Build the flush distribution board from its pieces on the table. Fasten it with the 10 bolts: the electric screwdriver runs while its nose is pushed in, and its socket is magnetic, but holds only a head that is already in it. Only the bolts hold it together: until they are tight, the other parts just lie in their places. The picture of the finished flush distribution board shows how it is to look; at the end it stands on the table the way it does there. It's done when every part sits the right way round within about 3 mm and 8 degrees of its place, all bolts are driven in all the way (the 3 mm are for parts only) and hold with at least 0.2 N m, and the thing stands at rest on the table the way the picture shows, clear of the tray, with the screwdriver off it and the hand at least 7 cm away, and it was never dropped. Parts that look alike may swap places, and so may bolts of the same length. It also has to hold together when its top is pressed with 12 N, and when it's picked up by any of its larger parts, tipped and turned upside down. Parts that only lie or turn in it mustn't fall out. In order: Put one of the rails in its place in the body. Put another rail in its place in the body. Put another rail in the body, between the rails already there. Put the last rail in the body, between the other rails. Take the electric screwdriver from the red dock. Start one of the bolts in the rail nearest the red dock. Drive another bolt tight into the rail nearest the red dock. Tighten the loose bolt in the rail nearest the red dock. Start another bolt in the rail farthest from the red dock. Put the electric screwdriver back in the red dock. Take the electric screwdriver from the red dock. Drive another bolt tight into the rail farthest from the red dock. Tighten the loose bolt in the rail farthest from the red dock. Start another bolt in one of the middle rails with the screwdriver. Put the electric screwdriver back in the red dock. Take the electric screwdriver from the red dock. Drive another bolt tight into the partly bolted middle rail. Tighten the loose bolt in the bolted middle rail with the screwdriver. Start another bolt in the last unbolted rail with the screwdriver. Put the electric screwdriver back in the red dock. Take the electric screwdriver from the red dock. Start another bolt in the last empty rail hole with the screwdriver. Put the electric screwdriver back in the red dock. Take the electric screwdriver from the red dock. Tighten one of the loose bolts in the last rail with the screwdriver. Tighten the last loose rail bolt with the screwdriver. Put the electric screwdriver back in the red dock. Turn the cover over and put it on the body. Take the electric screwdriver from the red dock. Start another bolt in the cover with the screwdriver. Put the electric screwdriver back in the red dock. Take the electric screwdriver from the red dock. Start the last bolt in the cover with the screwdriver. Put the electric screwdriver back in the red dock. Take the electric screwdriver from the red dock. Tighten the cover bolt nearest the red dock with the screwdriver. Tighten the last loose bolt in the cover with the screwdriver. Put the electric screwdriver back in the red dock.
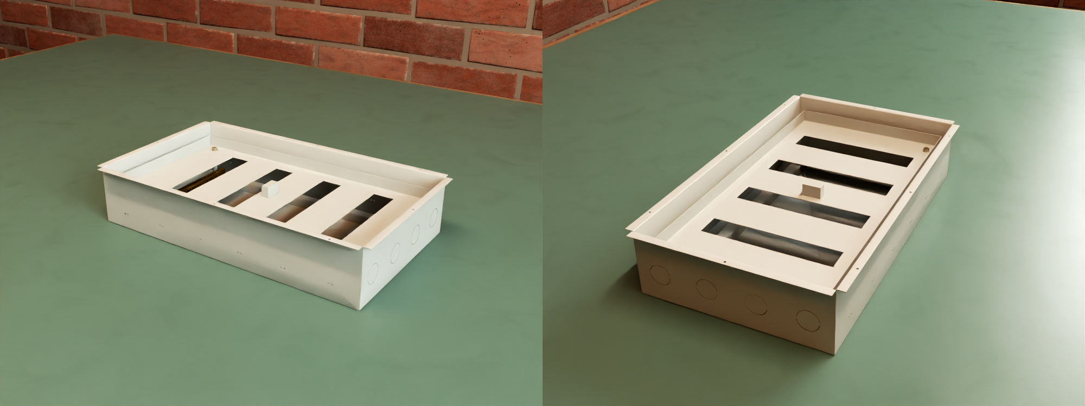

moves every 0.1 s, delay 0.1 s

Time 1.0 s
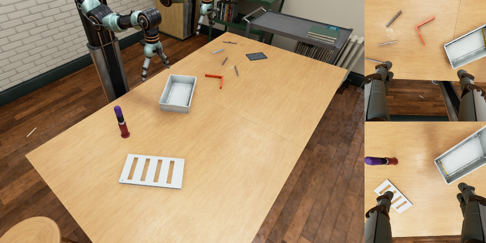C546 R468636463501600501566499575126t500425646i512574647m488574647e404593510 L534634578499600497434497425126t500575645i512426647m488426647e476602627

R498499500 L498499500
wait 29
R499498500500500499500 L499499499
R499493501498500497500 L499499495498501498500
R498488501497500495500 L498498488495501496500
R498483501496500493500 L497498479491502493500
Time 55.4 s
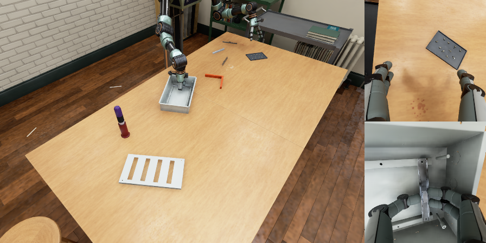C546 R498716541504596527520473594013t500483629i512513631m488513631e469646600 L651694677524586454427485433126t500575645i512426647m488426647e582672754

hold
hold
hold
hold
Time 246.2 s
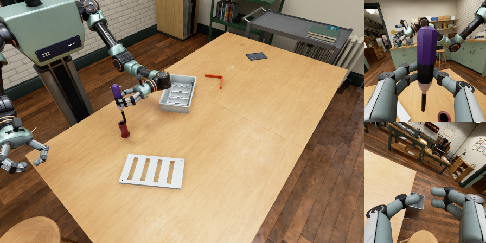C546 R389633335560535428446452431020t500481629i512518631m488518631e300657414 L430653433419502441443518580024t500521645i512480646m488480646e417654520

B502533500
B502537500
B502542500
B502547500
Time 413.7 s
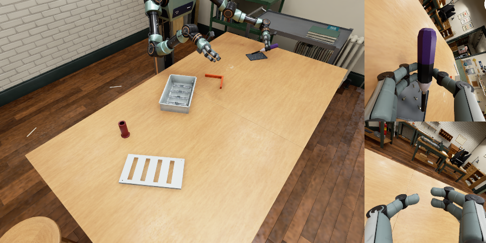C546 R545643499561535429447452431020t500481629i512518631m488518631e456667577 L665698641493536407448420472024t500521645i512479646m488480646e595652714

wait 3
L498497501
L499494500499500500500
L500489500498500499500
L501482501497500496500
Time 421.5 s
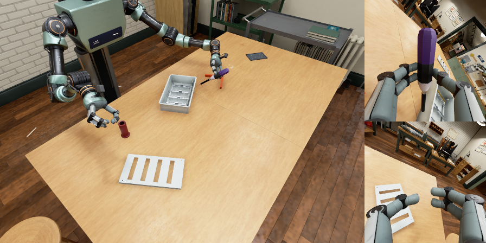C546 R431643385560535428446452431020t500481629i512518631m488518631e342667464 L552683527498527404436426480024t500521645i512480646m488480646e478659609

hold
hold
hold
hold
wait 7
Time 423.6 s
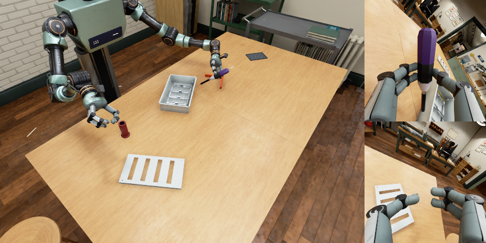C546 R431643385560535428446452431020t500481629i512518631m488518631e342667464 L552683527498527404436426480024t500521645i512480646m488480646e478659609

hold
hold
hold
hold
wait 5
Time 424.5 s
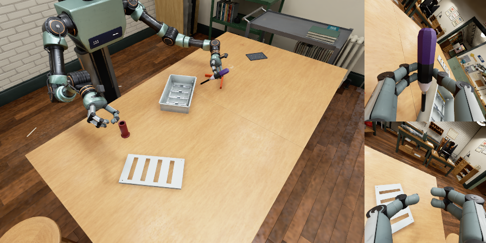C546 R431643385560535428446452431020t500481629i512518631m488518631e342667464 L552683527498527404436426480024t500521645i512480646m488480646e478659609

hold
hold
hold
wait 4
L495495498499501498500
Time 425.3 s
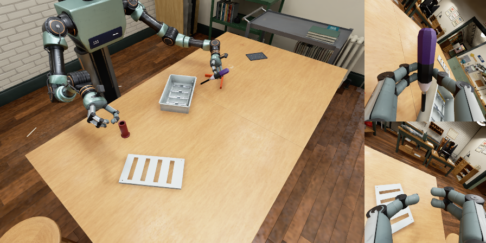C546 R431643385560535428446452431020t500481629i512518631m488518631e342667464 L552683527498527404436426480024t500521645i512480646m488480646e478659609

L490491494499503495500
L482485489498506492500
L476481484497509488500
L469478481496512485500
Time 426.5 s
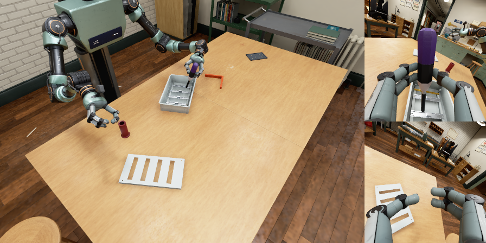C546 R431643385560535428446452431020t500481629i512518631m488518631e342667464 L510667508468516407407473527024t500521645i512480646m488480646e465672607

L452498491491510490500
L452498493491509492500
L453500494491508493500
L459505496491507495500
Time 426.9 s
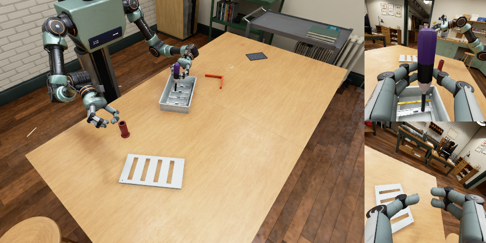C546 R431643385560535428446452431020t500481629i512518631m488518631e342667464 L488667503458510410410491542024t500521645i512480646m488480646e454679606

L465511497492506496500
L477518499495504497500
L486524500497502498500
L494524501
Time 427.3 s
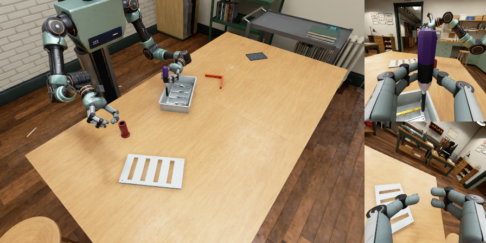C546 R431643385560535428446452431020t500481629i512518631m488518631e342667464 L475674502452504412412501548024t500521645i512480646m488480646e443684604

L498519501
L499513501i500519493
L499506500
hold
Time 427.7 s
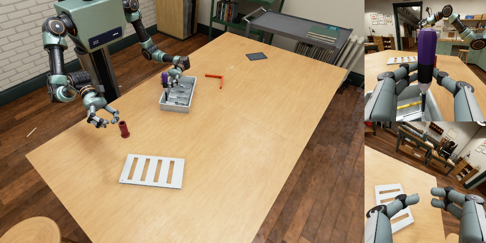C546 R431643385560535428446452431020t500481629i512518631m488518631e342667464 L474682502451503413413501549024t500521645i512480646m488480646e441685604

L500499501
hold
hold
hold
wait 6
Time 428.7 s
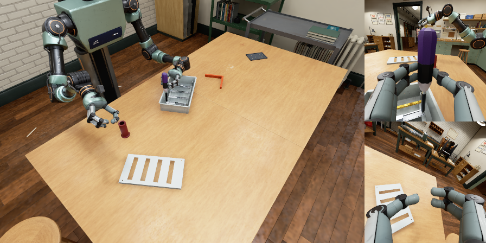C546 R431643385560535428446452431020t500481629i512518631m488518631e342667464 L474682502451503413413501549024t500521645i512480646m488480646e441685604

hold
hold
hold
hold
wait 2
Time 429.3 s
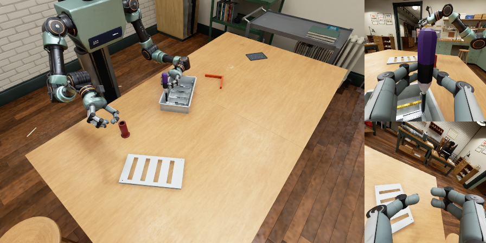C546 R431643385560535428446452431020t500481629i512518631m488518631e342667464 L474682502451503413413501549024t500521645i512480646m488480646e441685604

hold
hold
hold
hold
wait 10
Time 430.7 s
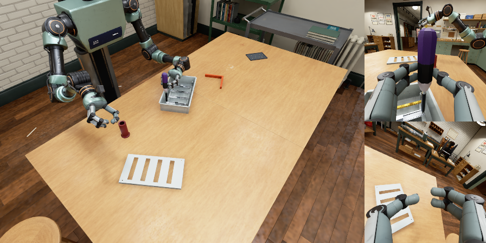C546 R431643385560535428446452431020t500481629i512518631m488518631e342667464 L474682502451503413413501549024t500521645i512480646m488480646e441685604

hold
hold
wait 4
L499499501
L499500501
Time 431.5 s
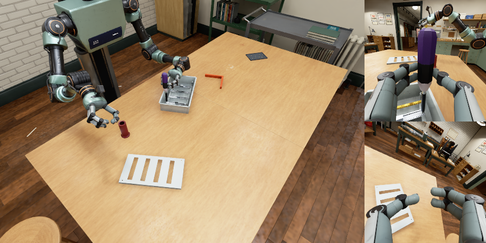C546 R431643385560535428446452431020t500481629i512518631m488518631e342667464 L474682502451503413413501549024t500521645i512480646m488480646e441685604

L499501501
L499501501
L499501501
L499501501
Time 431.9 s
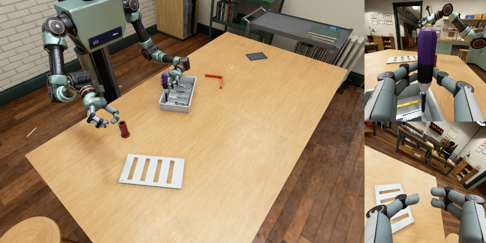C546 R431643385560535428446452431020t500481629i512518631m488518631e342667464 L474683502451503413413501549024t500521645i512480646m488480646e440685604

hold
L500499501
hold
hold
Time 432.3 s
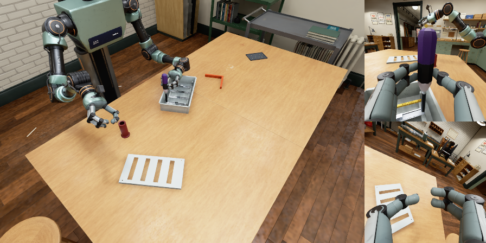C546 R431643385560535428446452431020t500481629i512518631m488518631e342667464 L474684502451503413413501549024t500521645i512480646m488480646e440685604

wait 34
L499500500
hold
L499500501
L500501501
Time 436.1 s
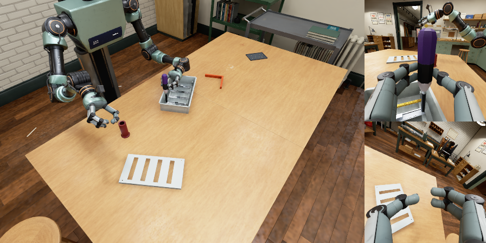C546 R431643385560535428446452431020t500481629i512518631m488518631e342667464 L474684502451503413413501549024t500521645i512480646m488480646e440685603

hold
hold
hold
hold
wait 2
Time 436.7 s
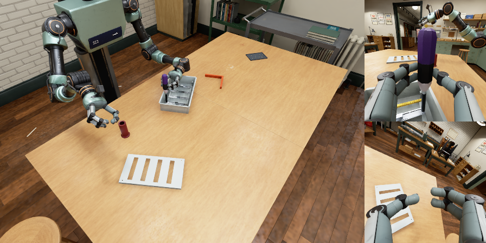C546 R431643385560535428446452431020t500481629i512518631m488518631e342667464 L474684502451503413413501549024t500521645i512480646m488480646e440685603

Lt500477490
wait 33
L499499501
L499498501
L499497501
L499496501
hold
hold
hold
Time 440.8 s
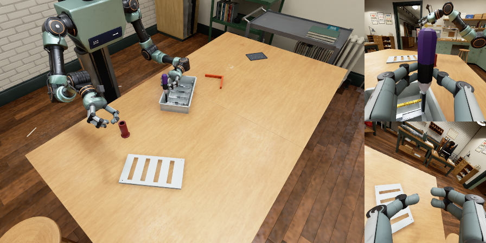C546 R431643385560535428446452431020t500481629i512518631m488518631e342667464 L474684502452504413413501549024t500521645i512480646m488480646e440685603

L500498501
hold
hold
hold
hold
hold
hold
hold
hold
Li500518493
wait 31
L499499502
L500500502
L500501501
hold
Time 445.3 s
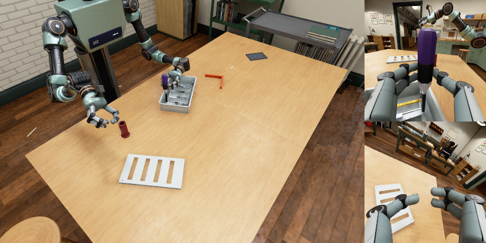C546 R431643385560535428446452431020t500481629i512518631m488518631e342667464 L474684502452503413413501549024t500521645i512480646m488480646e440685604

hold
hold
hold
hold
hold
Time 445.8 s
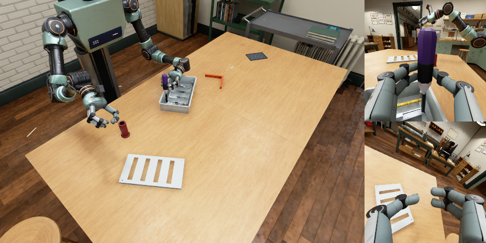C546 R431643385560535428446452431020t500481629i512518631m488518631e342667464 L474684502451503413413501549024t500521645i512480646m488480646e440685603

hold
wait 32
L499500501
L499501501
L500502501
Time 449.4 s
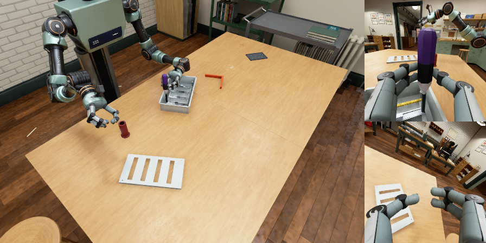C546 R431643385560535428446452431020t500481629i512518631m488518631e342667464 L474684502451503413413501549024t500521645i512480646m488480646e440685603

L500504501
L500505501
L500505502
hold
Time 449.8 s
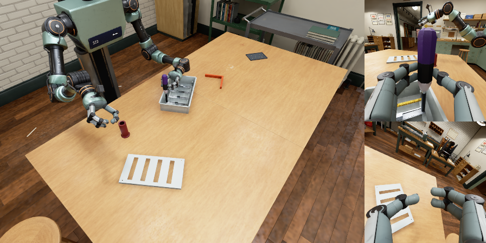C546 R431643385560535428446452431020t500481629i512518631m488518631e342667464 L474685502451503413413501549024t500521645i512480646m488480646e440685603

L500503501
hold
hold
hold
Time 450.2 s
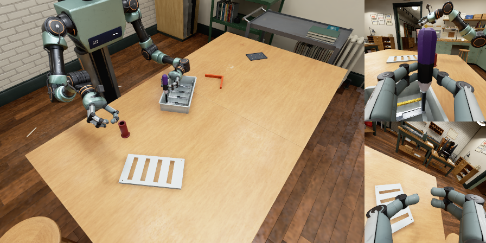C546 R431643385560535428446452431020t500481629i512518631m488518631e342667464 L474685502451503413413501549024t500521645i512480646m488480646e440685603

hold
hold
hold
L499503502
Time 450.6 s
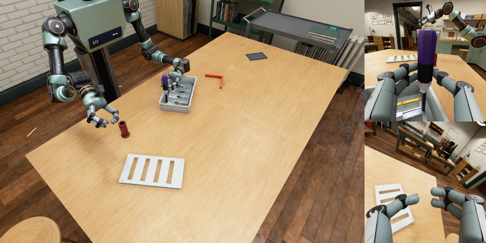C546 R431643385560535428446452431020t500481629i512518631m488518631e342667464 L474686502451503413413501549024t500521645i512480646m488480646e440685603

hold
hold
L500503501
hold
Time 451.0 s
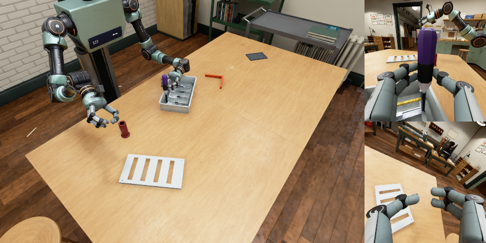C546 R431643385560535428446452431020t500481629i512518631m488518631e342667464 L474686502452503413413501549024t500521645i512480646m488480646e440685603

hold
hold
L500503501
hold
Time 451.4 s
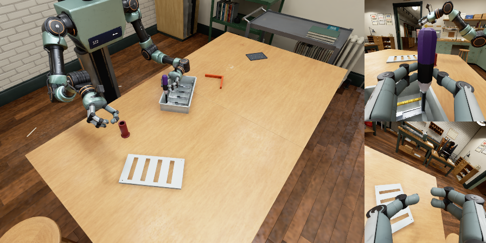C546 R431643385560535428446452431020t500481629i512518631m488518631e342667464 L474686502451503413413501549024t500521645i512480646m488480646e440685603

hold
hold
hold
hold
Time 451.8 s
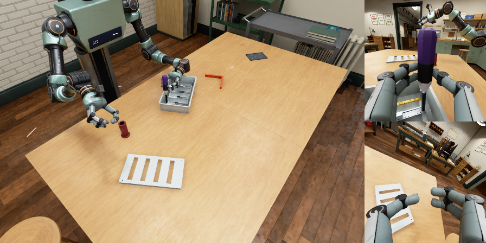C546 R431643385560535428446452431020t500481629i512518631m488518631e342667464 L474686502451503413413501549024t500521645i512480646m488480646e440685603

L500503502
hold
hold
hold
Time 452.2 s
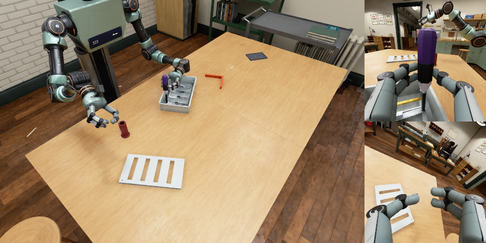C546 R431643385560535428446452431020t500481629i512518631m488518631e342667464 L475686502451503413413501549024t500521645i512480646m488480646e440685603

L499503501
hold
Lt500474488i500514496m500514496
L500503501i500515495m500516495
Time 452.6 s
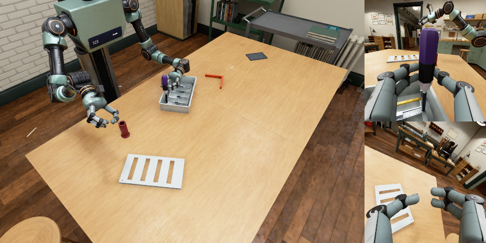C546 R431643385560535428446452431020t500481629i512518631m488518631e342667464 L474686502452503412412501548024t500522646i512481645m488481645e440685603

L500503501i500517494m500517494
Lt500477490m500518493
hold
hold
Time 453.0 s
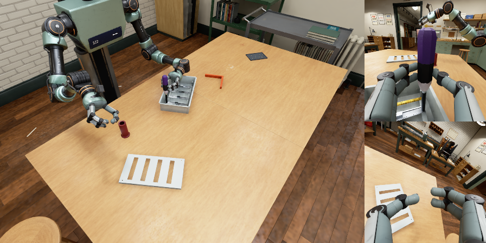C546 R431643385560535428446452431020t500481629i512518631m488518631e342667464 L474686502452503413413501548024t500521645i512479646m488480646e440685603

hold
hold
hold
hold
